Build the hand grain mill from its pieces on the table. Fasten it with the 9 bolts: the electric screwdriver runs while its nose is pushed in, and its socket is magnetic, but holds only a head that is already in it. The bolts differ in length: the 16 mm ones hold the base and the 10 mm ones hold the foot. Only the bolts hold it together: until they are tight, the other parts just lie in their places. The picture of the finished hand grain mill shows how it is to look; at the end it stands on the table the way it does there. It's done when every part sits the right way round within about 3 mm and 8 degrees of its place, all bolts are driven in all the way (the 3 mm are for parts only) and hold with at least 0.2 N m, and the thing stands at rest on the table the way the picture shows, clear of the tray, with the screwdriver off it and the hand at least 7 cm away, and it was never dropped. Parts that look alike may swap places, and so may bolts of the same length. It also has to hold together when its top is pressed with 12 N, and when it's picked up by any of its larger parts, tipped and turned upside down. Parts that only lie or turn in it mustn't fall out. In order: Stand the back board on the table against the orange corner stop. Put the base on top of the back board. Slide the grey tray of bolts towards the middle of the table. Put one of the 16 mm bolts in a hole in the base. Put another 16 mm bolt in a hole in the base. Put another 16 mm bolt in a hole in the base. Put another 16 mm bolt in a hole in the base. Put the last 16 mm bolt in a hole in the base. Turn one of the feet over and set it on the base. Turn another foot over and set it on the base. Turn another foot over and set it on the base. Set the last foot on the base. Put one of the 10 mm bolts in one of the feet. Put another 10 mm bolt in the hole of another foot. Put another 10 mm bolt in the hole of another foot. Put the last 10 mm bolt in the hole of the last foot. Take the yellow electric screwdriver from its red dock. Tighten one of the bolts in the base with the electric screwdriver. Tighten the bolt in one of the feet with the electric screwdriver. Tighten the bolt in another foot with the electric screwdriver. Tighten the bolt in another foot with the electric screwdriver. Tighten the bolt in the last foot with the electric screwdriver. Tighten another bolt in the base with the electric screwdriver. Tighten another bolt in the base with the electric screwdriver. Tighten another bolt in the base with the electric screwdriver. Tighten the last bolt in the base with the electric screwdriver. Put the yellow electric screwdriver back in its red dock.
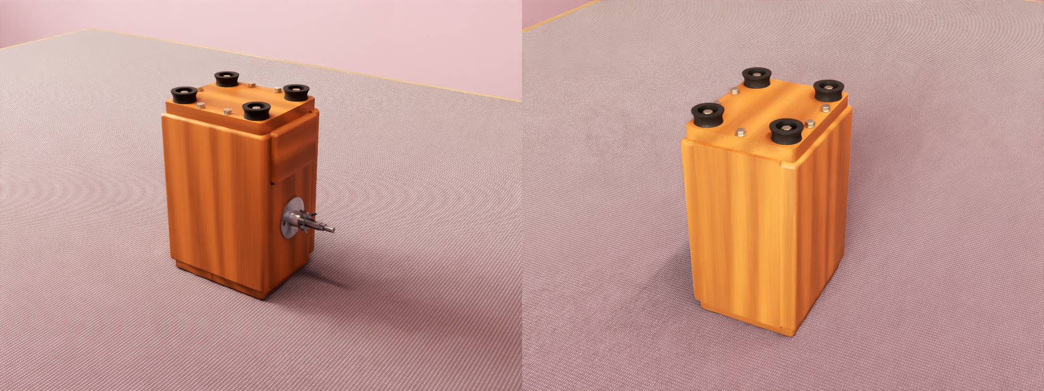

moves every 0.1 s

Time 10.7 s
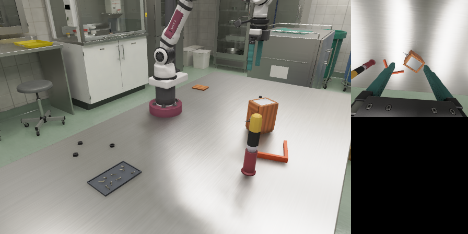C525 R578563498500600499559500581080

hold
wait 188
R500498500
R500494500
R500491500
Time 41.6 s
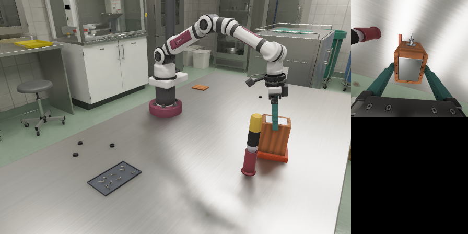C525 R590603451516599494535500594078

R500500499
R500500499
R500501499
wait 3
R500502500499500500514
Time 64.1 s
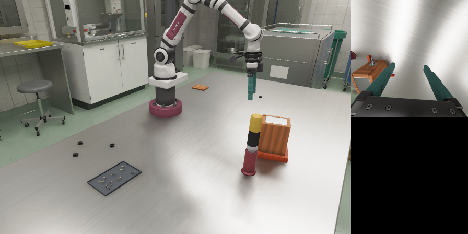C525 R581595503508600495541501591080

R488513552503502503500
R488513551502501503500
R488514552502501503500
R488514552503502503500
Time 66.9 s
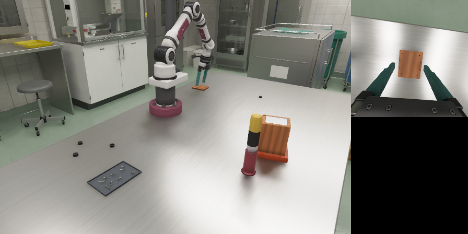C525 R542626642486599509556501583080

R500509501
R501506500
hold
R500501500
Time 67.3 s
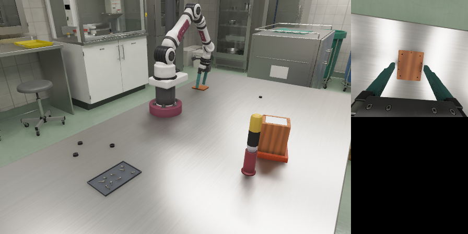C525 R542629642486599509556500583080

hold
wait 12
R500501501
R500502501
R500502501
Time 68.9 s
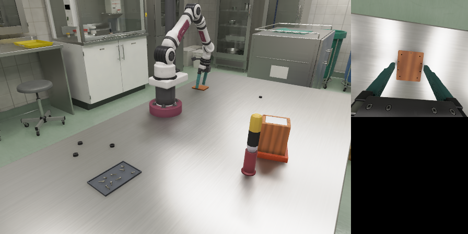C525 R542629642486599509556500583080

R500503501
R500504501
R500504500
R500504500
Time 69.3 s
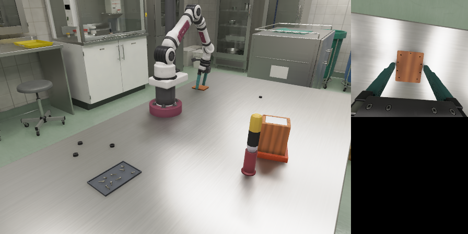C525 R542631642486599509556500583080

R500503500
hold
R500500499500500500475
hold
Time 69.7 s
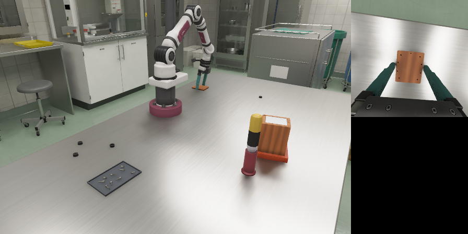C525 R542631642486599509556500583077

R500500500
hold
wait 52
R500499500
R500495500
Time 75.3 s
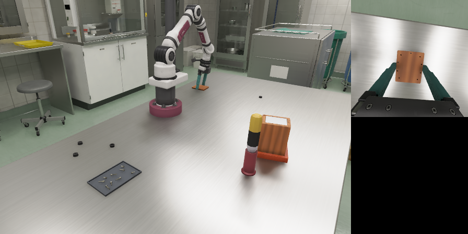C525 R542631642486599509556500583073

R501491500
R501489499
R502490496500502500500
R506493489500506500500
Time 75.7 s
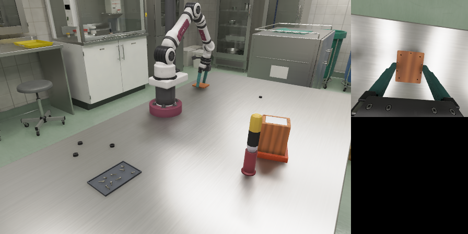C525 R543627641486599510558500582073

R510495480500510500500
R514495469500514500500
R517495460499518500500
R518495453499522500500
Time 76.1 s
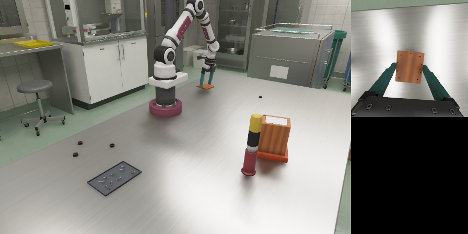C525 R549625626489598514575499566073

R518494451499523500500
R516493449498523500500
R515492449498523500500
R515491449498524500500
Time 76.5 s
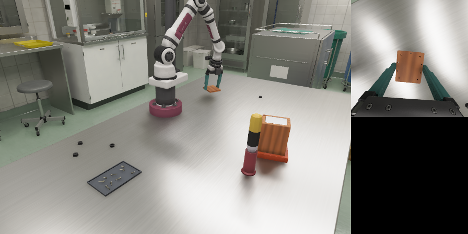C525 R556621604494598517593500536073

R515490449498523500500
R514490448498523500500
R514489448498523500500
R514488448498522500500
